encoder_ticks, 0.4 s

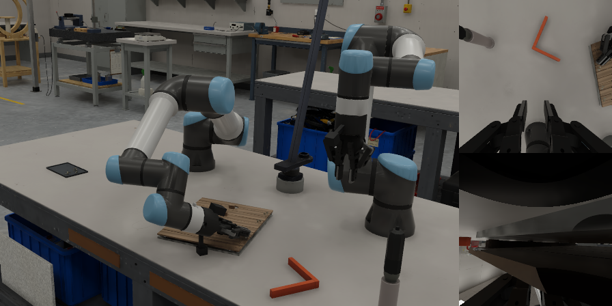R joints 29 60 53 57 44 24, 474 163 44, -85 34 -40, -36 -93 -3, 6. L joints -25 -25 120 96 90 -25, 399 432 271, 1 1 -100, 0 -100 -1, 28. Camera 1555 1042 698, -72 -62 -29, -66 75 3
2380,2735,2646,2695,2550,2324,6,1766,1765,3417,3137,3073,1766,28

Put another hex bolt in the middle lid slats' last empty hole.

2380,2734,2646,2695,2550,2324,21,1766,1765,3418,3137,3073,1765,28
